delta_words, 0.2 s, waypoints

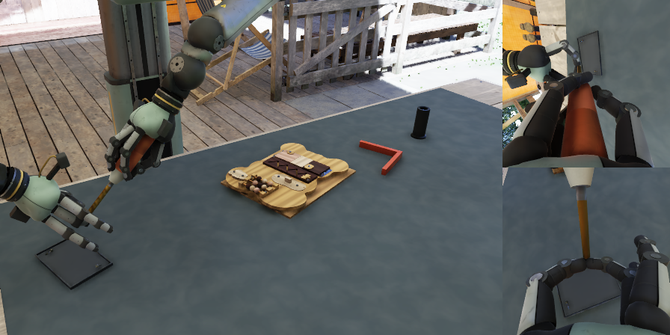R -334 542 748, 60 71 38, 53 1 -85, 0, tips 0 -8 128, 23 78 145, 0 6 130, -23 78 145. L -256 458 795, -54 77 -35, 65 64 40, 27, tips 0 15 144, 23 0 146, 0 -30 147, -23 -1 146. Base. Camera 644, 0 50 87, 100 0 0

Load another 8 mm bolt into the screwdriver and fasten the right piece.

R right 4 up 3 tipaway 0t500504498i500500500m500495498r500500500 L left 2 down 3 near 1 tipaway 0 close 15t500483492i500500500m500527491r500501500 B500500500
